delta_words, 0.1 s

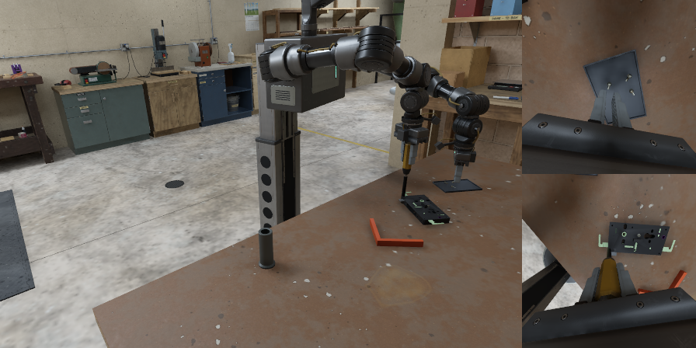R 498 456 1155, 1 100 1, 36 0 -93, 28. L 738 581 1246, 0 100 0, 43 0 90, 12. Base. Camera 624, -2 39 92, 100 5 0

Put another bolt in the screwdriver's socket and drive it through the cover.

R down 3 tipaway 0 close 28 L right 0 B500500500
